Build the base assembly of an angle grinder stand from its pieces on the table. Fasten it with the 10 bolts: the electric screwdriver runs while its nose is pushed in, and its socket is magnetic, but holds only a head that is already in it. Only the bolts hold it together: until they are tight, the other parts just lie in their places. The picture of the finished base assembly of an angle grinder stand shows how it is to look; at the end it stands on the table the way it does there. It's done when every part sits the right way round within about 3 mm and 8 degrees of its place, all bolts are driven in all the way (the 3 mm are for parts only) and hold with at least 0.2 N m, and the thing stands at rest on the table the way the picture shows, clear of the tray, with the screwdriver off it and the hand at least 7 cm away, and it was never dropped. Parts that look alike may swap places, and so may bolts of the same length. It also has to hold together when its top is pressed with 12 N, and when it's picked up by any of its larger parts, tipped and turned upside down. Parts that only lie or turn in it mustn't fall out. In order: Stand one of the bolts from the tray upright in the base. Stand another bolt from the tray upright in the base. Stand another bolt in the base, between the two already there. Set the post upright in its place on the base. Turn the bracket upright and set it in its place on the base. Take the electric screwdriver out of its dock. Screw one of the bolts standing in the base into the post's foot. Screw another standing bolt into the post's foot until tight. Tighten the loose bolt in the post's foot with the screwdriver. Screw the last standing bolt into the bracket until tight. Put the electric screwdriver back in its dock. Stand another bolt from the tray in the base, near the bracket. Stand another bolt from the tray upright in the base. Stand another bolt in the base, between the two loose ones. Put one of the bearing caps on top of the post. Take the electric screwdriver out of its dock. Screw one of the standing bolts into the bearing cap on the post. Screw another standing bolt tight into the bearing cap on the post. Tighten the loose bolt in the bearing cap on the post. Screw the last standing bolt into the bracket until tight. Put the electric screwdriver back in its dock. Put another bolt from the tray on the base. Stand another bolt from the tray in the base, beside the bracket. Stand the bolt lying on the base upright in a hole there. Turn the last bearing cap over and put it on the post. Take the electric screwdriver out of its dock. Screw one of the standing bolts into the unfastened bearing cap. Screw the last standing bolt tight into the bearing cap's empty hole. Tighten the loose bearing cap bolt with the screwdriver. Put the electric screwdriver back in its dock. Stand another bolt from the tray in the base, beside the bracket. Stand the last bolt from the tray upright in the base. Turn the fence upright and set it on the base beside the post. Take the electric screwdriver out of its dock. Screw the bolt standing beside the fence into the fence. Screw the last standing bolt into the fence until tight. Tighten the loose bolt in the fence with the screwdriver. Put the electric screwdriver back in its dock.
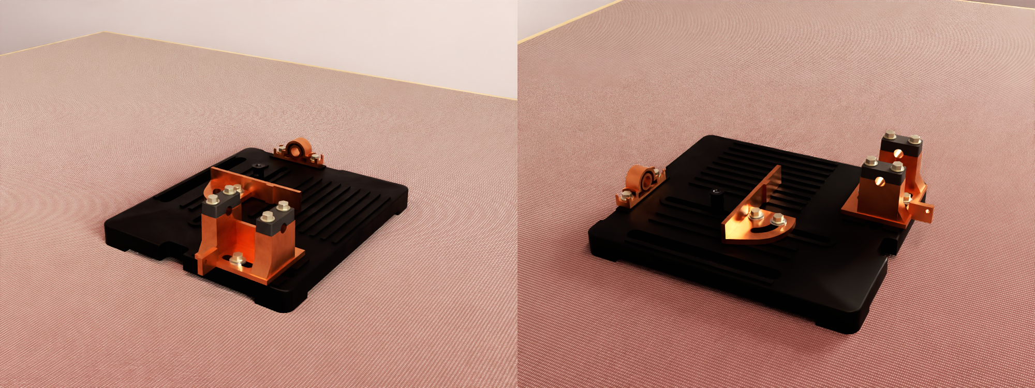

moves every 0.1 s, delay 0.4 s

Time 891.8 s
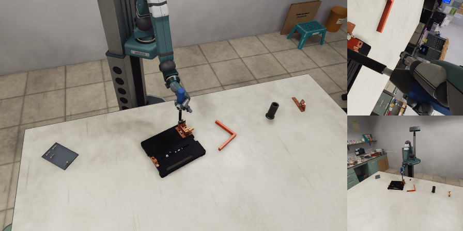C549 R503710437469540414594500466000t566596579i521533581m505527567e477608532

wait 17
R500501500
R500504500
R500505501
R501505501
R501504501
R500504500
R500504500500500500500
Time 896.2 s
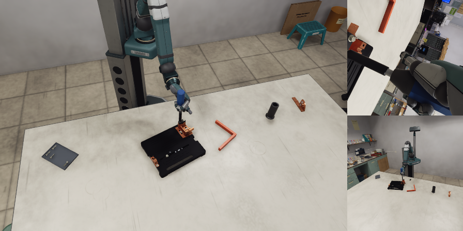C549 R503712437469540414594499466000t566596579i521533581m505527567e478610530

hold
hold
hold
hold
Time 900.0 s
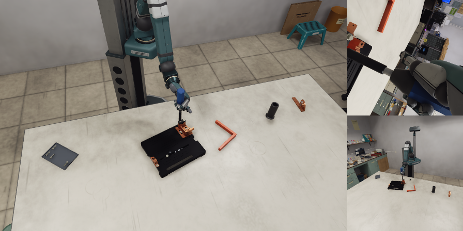C549 R503711437469540414594500466000t566596579i521532581m505527567e478609531

R500502500
R501503500
hold
hold
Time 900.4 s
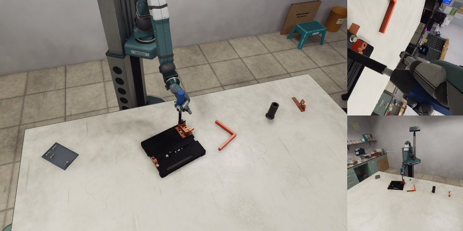C549 R503712437469540414594500466000t566596579i521532581m505527567e478610530

R500502501
hold
hold
hold
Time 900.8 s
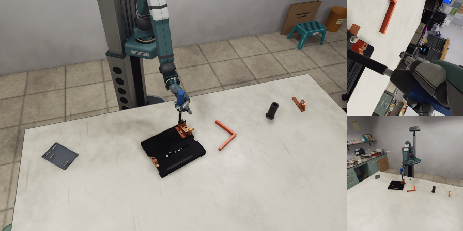C549 R503713437469540414594500466000t566596579i521532581m505527567e478610530

hold
hold
hold
hold
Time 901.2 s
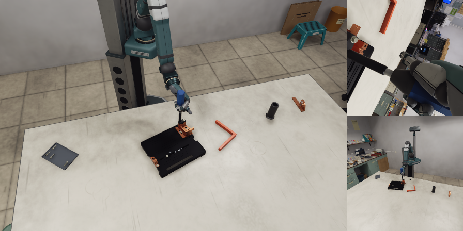C549 R503713437469540414594500466000t566596579i521532581m505527567e478610530

hold
hold
hold
hold
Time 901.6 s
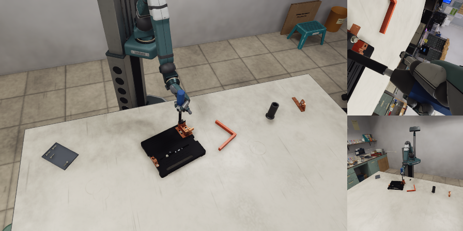C549 R503713437469540414594500466000t566596579i521532581m505527567e478610530

hold
hold
hold
hold
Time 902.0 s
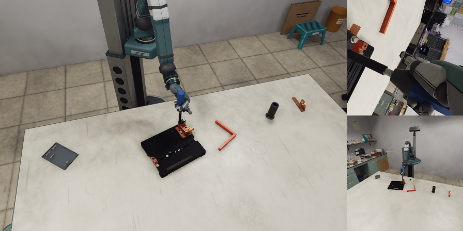C549 R503713437469540414594500466000t566596579i521532581m505527567e478610530

hold
hold
hold
hold
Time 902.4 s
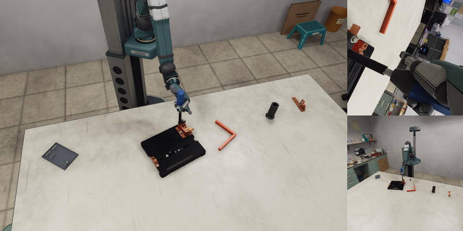C549 R503713437469540414594500466000t566596579i521532581m505527567e478610530

hold
R500502500
R500503500
R500504500
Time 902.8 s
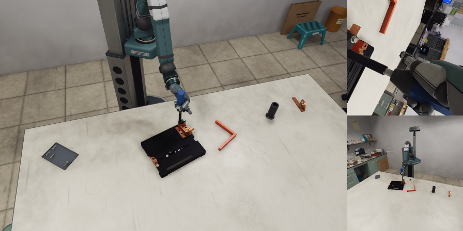C549 R503713437469540414594500466000t566596579i521532581m505527567e478610530

hold
hold
hold
R499503500
